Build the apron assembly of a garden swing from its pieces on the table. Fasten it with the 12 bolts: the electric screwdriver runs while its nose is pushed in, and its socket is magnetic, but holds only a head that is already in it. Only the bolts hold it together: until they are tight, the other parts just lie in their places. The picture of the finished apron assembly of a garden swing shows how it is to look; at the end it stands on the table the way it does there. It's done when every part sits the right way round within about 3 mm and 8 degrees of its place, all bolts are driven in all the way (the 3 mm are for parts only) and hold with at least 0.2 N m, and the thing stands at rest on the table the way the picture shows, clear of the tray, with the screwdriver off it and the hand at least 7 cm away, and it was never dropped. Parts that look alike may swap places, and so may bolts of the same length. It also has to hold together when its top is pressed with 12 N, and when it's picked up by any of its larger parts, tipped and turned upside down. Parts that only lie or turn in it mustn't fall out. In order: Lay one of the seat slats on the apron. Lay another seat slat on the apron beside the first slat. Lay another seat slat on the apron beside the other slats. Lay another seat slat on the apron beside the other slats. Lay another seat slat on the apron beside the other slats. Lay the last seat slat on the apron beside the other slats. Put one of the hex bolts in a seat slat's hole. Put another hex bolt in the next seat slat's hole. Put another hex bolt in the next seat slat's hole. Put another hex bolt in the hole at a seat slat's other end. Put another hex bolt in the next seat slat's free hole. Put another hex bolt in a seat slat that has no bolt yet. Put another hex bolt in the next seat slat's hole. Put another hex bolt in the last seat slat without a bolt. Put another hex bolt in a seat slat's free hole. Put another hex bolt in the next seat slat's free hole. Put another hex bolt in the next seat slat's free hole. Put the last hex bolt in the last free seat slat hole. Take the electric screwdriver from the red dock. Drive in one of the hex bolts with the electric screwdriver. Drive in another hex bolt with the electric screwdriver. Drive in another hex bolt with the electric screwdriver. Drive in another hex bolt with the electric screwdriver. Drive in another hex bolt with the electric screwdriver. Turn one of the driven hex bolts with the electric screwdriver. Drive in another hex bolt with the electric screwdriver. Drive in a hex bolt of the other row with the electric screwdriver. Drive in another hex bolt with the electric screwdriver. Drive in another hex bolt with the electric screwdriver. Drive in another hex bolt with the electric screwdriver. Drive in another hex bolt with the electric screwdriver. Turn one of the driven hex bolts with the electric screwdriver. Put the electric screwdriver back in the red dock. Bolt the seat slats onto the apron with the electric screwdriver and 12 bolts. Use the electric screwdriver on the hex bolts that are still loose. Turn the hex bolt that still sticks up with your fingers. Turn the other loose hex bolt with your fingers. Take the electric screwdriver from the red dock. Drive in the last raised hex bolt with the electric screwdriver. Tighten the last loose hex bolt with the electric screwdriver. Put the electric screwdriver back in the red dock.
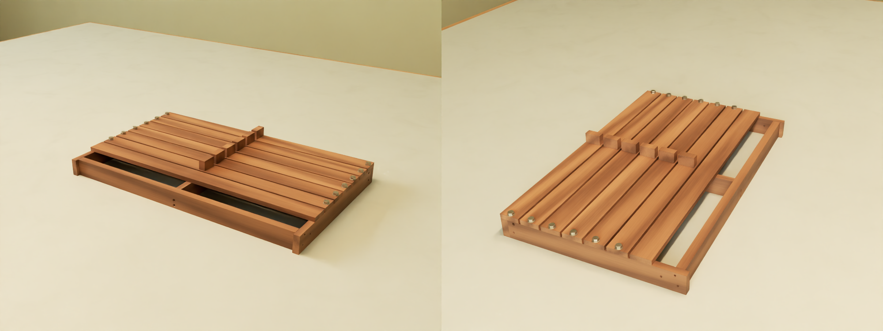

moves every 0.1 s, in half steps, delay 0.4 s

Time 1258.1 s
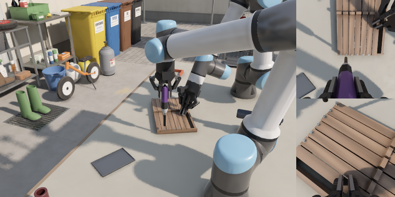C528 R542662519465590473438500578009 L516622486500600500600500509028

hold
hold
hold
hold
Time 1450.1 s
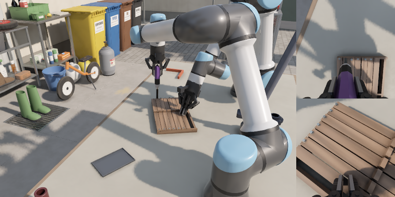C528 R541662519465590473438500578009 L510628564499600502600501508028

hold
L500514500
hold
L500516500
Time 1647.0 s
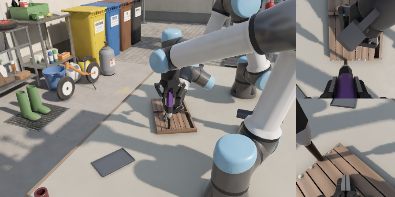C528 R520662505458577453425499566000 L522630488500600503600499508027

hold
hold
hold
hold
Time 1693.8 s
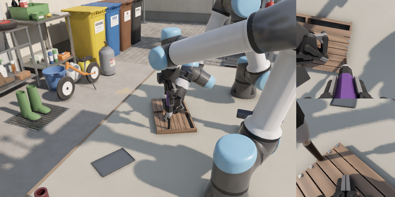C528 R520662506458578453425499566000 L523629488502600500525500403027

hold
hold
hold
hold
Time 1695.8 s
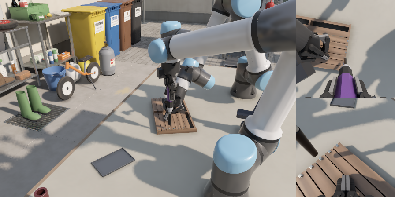C528 R520662506458577453425499566000 L523622488502600500525499403027

hold
hold
hold
hold
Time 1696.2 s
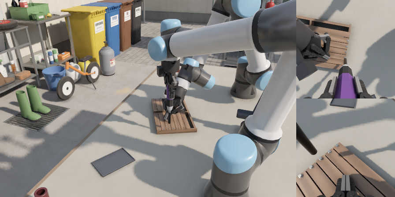C528 R520662506458578453425499566000 L523621488503600500525499403027

hold
hold
hold
hold
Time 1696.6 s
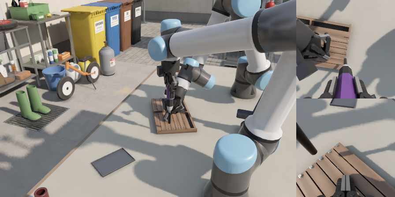C528 R520662506458578453425499566000 L523621488503600500525499403027

hold
hold
hold
hold
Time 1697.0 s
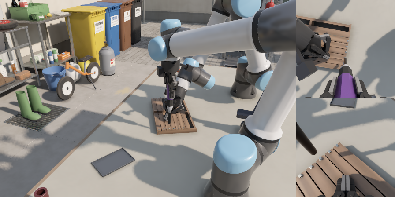C528 R520662506458578453425499566000 L523621488503600500525499403027

hold
hold
hold
hold
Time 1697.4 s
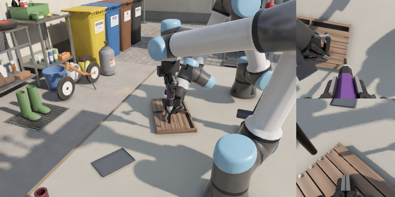C528 R520662506458578453425499566000 L523621488503600500525499403027

hold
hold
hold
hold
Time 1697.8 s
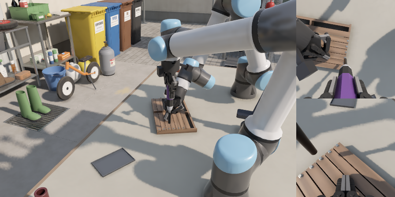C528 R520662506458578453425499566000 L523621488503600500525499403027

hold
hold
hold
hold
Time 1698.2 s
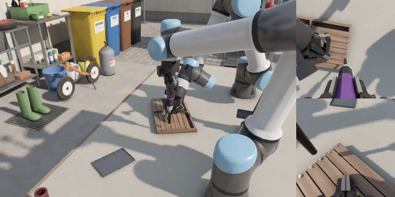C528 R520662506458578453425499566000 L523621488503600500525499403027

hold
hold
hold
hold
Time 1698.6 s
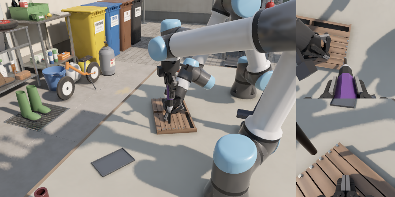C528 R520662506458578453425499566000 L523621488503600500525499403027

hold
hold
hold
hold
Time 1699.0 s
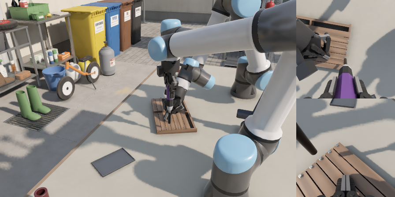C528 R520662506458578453425499566000 L523621488503600500525499403027

hold
hold
hold
hold
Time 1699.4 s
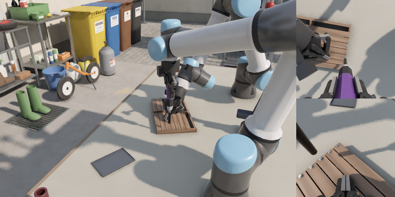C528 R520662506458578453425499566000 L523621488503600500525499403027

hold
hold
hold
hold
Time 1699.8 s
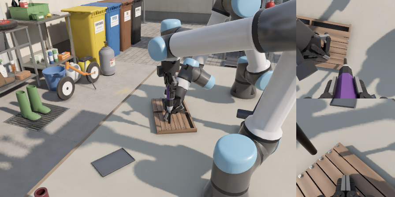C528 R520662506458578453425499566000 L523621488503600500525499403027

hold
hold
hold
hold
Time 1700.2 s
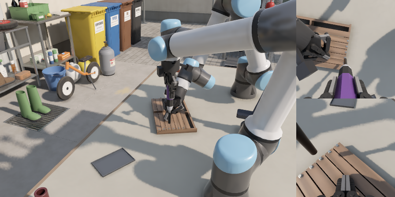C528 R520662506458578453425499566000 L523621488503600500525499403027

hold
hold
hold
hold
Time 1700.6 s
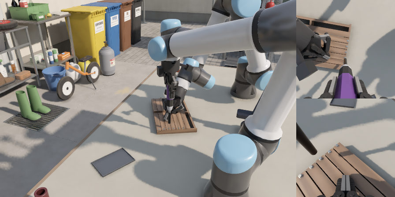C528 R520662506458578453425499566000 L523621488503600500525499403027

hold
hold
hold
hold
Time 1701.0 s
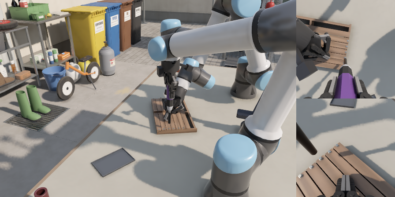C528 R520662506458578453425499566000 L523621488503600500525499403027

hold
hold
hold
hold
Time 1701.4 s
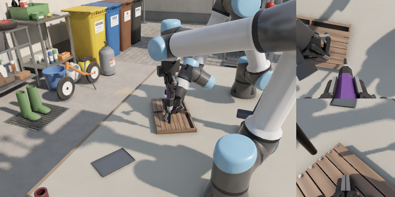C528 R520662506458578453425499566000 L523621488503600500525499403027

hold
hold
hold
hold
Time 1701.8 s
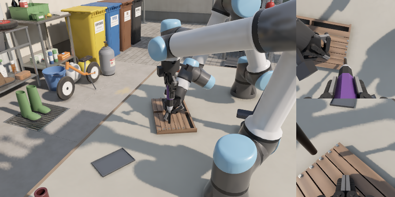C528 R520662506458578453425499566000 L523621488503600500525499403027

hold
hold
hold
hold
